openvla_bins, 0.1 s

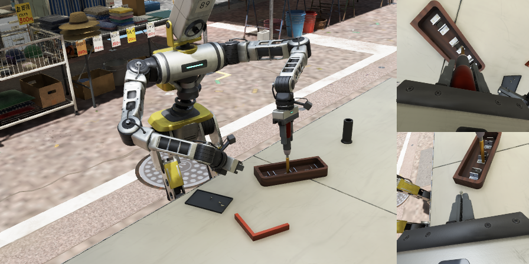R 150 129 1631, 62 27 74, 69 28 -67, 2. L 331 27 1668, 10 95 28, -65 28 -71, 34. Base. Camera 930, -6 -90 -43

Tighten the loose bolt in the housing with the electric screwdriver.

128 128 128 128 128 128 8 126 127 135 114 130 125 57 128 128 128
